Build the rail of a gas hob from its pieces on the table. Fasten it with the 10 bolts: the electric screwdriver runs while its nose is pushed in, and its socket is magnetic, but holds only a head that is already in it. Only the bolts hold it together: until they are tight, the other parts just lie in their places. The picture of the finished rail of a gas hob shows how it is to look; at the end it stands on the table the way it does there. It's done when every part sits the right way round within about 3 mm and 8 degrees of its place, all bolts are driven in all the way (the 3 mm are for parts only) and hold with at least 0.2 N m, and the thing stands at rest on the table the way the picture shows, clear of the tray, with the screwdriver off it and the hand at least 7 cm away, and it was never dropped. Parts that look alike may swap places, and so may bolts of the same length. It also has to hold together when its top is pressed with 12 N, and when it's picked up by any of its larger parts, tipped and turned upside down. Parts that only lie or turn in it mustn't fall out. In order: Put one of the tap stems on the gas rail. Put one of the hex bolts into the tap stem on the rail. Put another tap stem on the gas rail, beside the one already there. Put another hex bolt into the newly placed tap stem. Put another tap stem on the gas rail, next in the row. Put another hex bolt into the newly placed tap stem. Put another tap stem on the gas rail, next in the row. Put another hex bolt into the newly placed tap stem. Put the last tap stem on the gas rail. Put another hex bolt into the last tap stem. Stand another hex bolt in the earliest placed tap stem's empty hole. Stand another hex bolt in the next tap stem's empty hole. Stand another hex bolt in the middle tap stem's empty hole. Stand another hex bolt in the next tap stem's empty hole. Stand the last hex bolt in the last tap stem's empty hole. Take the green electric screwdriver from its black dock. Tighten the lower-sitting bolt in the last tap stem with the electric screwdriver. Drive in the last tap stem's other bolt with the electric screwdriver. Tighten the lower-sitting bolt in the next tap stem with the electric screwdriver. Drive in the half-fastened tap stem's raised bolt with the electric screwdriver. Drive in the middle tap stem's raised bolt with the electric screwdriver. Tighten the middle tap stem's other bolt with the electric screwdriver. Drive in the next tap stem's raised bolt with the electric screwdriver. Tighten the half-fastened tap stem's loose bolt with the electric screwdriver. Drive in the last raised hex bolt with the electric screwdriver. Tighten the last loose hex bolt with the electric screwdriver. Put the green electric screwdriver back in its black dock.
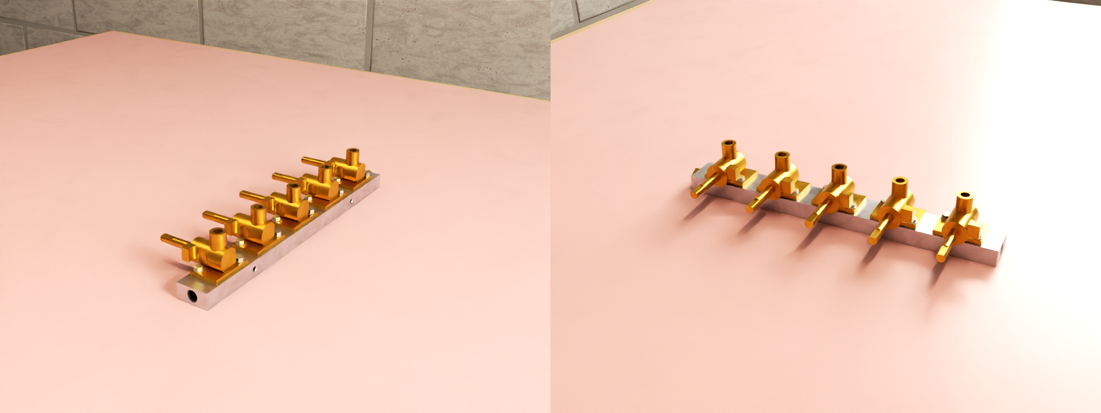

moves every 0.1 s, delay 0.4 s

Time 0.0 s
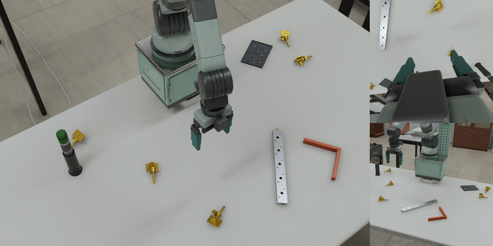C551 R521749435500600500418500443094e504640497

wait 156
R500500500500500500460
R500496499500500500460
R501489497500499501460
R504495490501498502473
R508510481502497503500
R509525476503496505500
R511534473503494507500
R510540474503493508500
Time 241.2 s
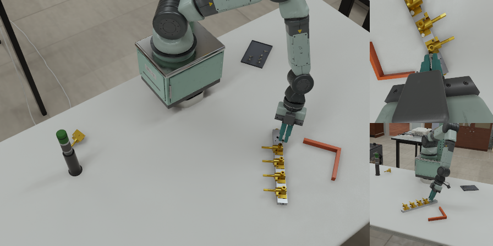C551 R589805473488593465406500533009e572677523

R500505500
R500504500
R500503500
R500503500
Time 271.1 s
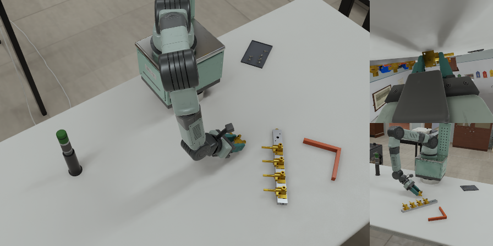C551 R550810475567558546443501582038e499696451

hold
hold
hold
hold
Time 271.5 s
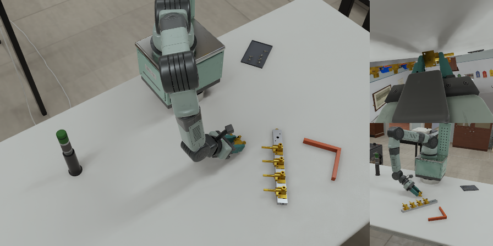C551 R550811475567558546443501582038e499697451

hold
hold
hold
R500500500500500500515
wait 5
R499499499
R496497498
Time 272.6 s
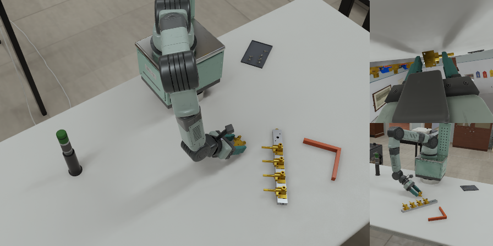C551 R550811475567558546443501582053e499697451

R493494496
R491492494
R491492493
R492494494
R495496496
R498498498
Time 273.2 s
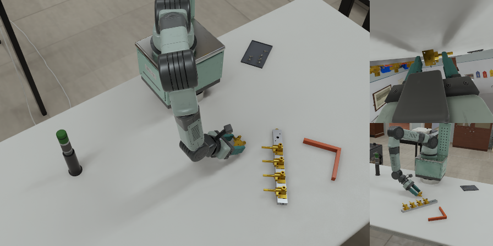C551 R548810474567558546443501582053e498695451

hold
hold
R500500500
hold
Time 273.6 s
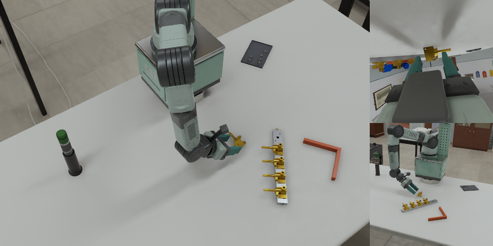C551 R545807471567558546443501582053e496693452

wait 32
R500499500
R499494501500497500500
R499488502501493500500
R500484503501486499500
R500482505501479499500
R500481507501474499500
R501481508501471499500
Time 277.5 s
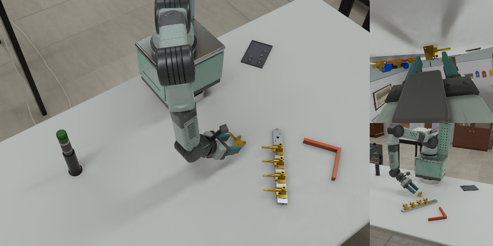C551 R545806471566558547442501581053e497691452

R502483508501470500500
R503485509502469500500
R504488509502469500500
R505490509502469500500
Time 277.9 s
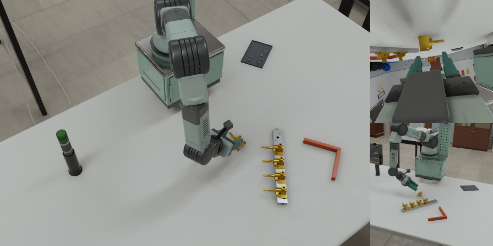C551 R545799473551557565421501562053e506687455

R505493509502469500500
R506495509502469500500
R506497508502470500500
R506499507502470500500
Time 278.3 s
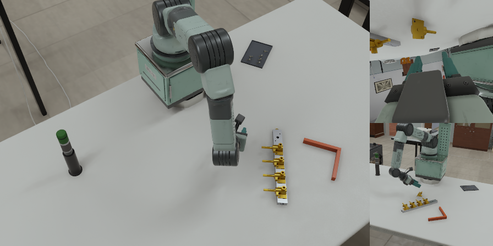C551 R546792477518555582402500521053e521686459

R506501507501470501500
R506502506501470501500
R506502505501470501500
R507502504501470501500
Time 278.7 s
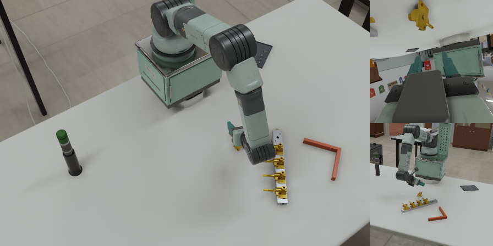C551 R548789481479553582403500475053e535688465

R507504504501470501500
R508505503501470501500
R508506503501470502500
R508507503500469502500
